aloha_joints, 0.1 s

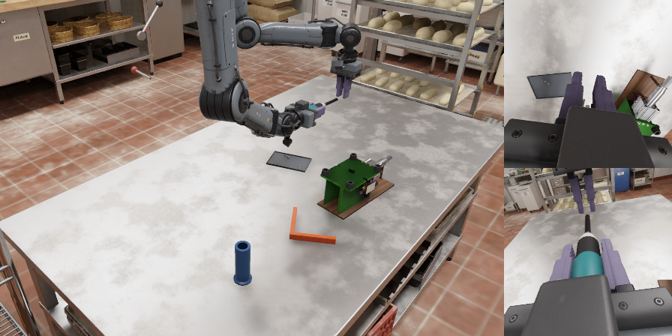R joints 1 7 -63 68 16 20 11, 364 144 1003, 67 73 -10, 74 -67 0, 34. L joints 10 1 8 81 -22 -91 61, 487 279 999, 0 0 -100, 74 -68 0, 16. Torso joints 717. Base. Camera 51 -1183 1616, 6 84 -53, 100 -7 1
[0.178, 0.017, 0.146, 1.412, -0.376, -1.591, 1.060, 0.17, 0.012, 0.129, -1.104, 1.189, 0.283, 0.351, 0.199, 0.36, 0.717, 0.000, 0.000, 0.000]

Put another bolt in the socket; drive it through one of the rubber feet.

[0.182, 0.015, 0.156, 1.404, -0.393, -1.589, 1.036, 0.11, 0.004, 0.188, -1.122, 1.284, 0.307, 0.260, 0.215, 0.26, 0.716, 0.000, 0.000, 0.000]
